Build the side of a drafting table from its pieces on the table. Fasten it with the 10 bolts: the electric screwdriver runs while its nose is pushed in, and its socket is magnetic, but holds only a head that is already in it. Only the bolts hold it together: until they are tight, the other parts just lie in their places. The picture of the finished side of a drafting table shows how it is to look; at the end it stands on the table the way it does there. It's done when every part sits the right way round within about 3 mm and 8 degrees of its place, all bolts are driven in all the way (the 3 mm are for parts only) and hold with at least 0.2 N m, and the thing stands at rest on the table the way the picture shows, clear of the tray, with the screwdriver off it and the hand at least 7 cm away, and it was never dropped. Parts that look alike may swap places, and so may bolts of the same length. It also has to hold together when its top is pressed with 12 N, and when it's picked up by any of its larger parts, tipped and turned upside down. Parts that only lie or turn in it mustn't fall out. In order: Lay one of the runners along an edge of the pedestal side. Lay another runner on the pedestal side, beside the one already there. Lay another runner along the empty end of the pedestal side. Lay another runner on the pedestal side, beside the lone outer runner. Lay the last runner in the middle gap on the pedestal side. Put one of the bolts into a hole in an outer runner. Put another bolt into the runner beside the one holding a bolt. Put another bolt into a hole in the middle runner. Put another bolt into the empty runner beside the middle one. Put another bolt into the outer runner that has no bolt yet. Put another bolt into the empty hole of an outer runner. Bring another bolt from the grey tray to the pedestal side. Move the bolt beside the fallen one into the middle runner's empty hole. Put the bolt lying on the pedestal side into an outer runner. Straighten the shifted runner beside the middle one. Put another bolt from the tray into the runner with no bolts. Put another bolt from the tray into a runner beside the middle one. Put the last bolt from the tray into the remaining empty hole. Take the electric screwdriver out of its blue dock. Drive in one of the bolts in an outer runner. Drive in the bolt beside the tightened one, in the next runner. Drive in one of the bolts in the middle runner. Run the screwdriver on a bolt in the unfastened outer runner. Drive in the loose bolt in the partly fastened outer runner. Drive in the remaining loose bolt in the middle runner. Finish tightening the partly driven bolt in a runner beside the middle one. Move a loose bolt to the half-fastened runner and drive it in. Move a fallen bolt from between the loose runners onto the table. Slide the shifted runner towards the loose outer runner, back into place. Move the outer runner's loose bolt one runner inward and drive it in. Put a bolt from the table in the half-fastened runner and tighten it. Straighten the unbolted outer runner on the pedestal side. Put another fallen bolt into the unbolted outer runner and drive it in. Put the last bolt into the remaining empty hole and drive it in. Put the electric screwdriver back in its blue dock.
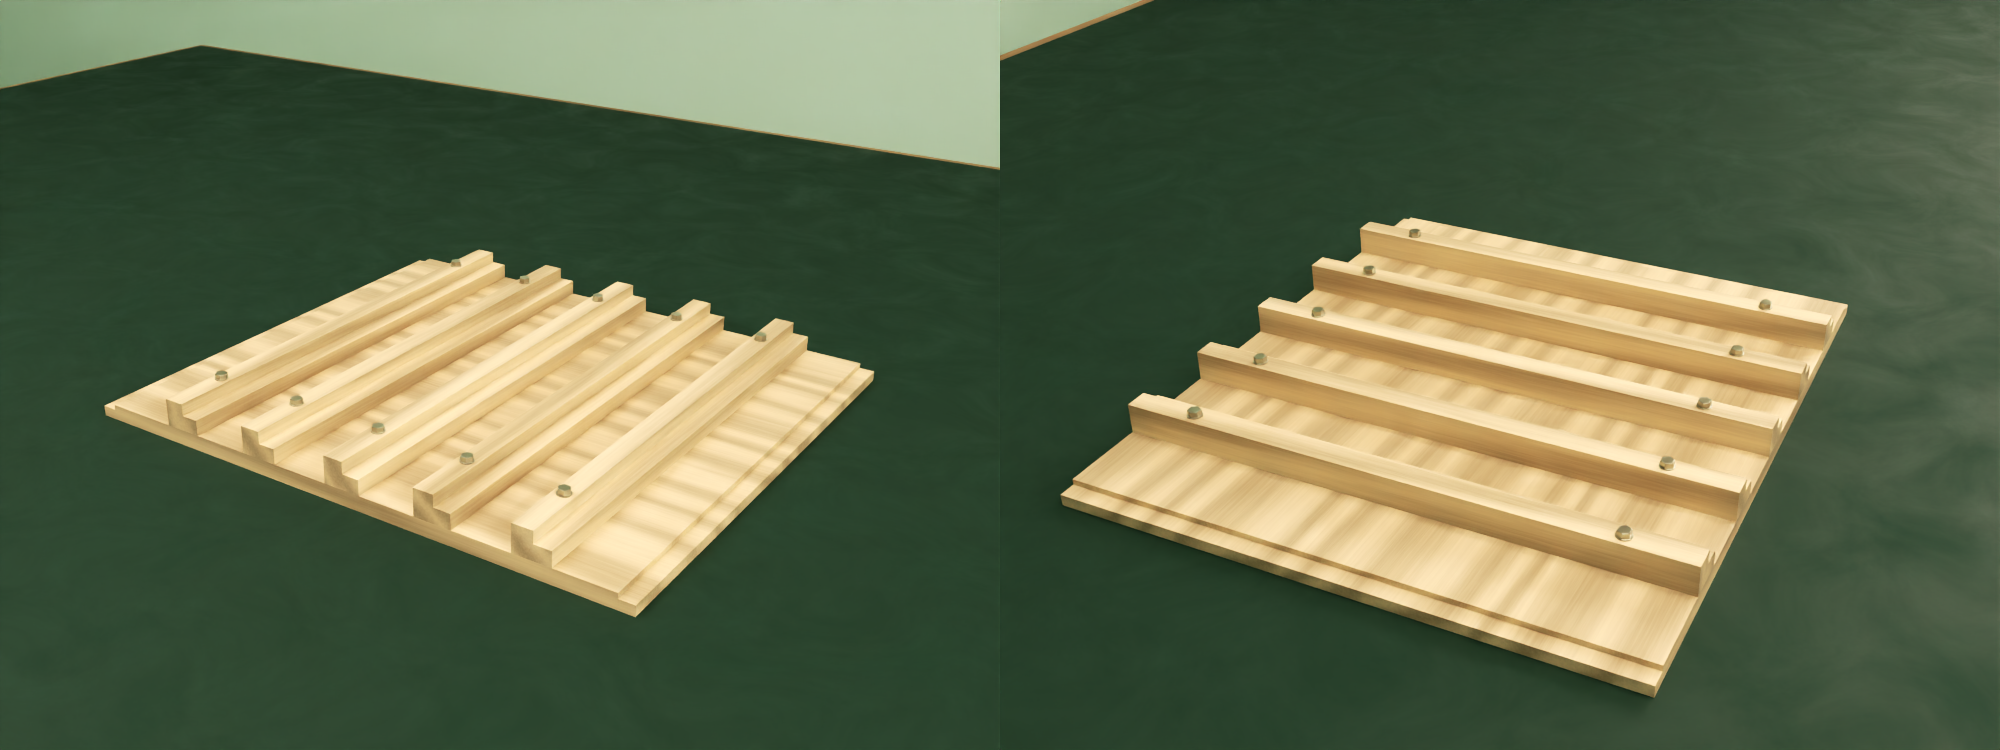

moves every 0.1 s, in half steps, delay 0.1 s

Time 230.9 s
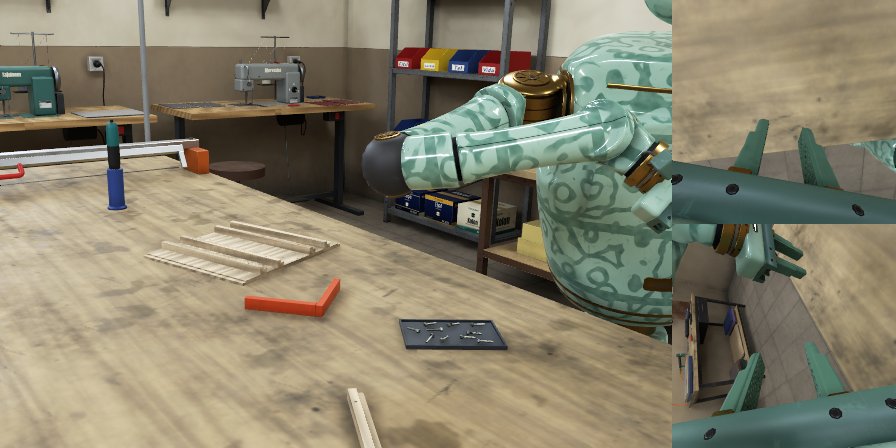C515 R631560456574556463434570475046e522543497 L656585414501600499475501597034e711520459

hold
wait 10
R498500501502502499500
R490502499507504500500
R476504497514510500500
R460506491523518499500
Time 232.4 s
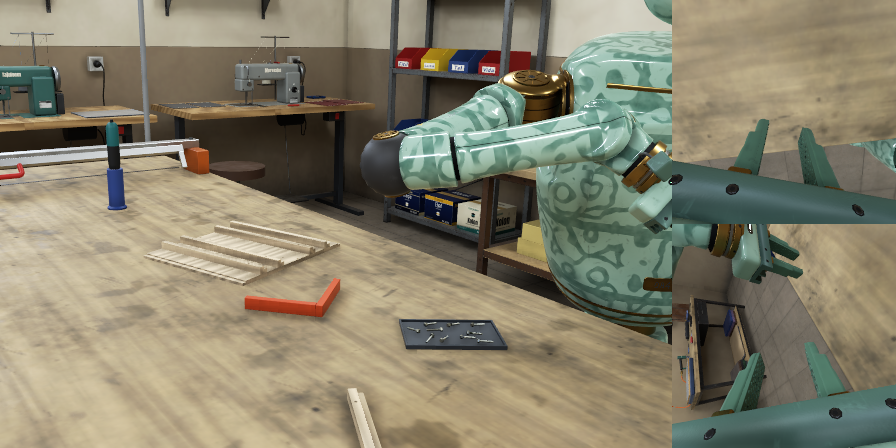C515 R630560456573558463433571479046e522543498 L656585414501600499475501597034e710520459

R444508489534524497500
R428512486543532495500
R417516484550540495500
R410518484553544496500
R408518482552548499504
